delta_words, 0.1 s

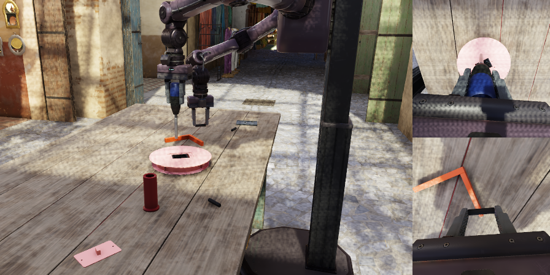R -23 417 1575, 1 100 -1, 97 -1 25, 48. L -104 245 1221, 0 100 0, -94 0 34, 37. Base. Camera 1273, 0 30 96, 100 -1 0

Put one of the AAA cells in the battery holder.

R left 4 up 1 near 6 cw 2 close 6 L up 1 away 1 tipaway 0 close 37 B500500500
